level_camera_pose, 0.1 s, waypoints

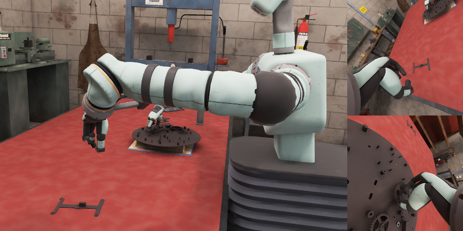R -70 445 1448, -8 98 17, -62 8 -78, 1, tips 15 30 90, 15 49 91, 5 38 53. L -161 269 702, 0 100 -1, 57 0 -82, 7, tips 14 -25 90, 15 -53 91, 5 -37 62. Base. Camera 501, 1 25 97, 100 -5 0
R483611612492598517438508422001t500500500i500500500m500500500 L460567425500600499557500418007t500500500i500500500m500500500 B500500500

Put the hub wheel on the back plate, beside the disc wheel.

R483611612492598517438508422000t501505497i501494497 L460567425500600500557500418008 B500501500
